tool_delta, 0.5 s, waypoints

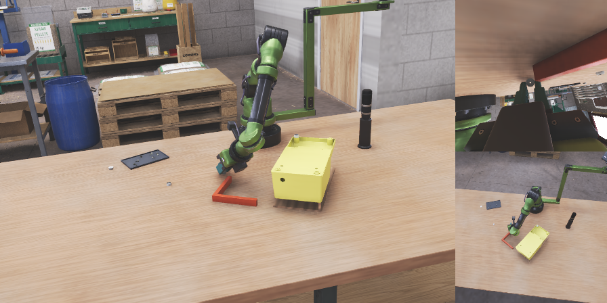R -55 581 1283, -42 65 63, -83 0 -55, 17. Camera 604, -3 38 93, 100 7 0

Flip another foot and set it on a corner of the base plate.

R512500491500500500499
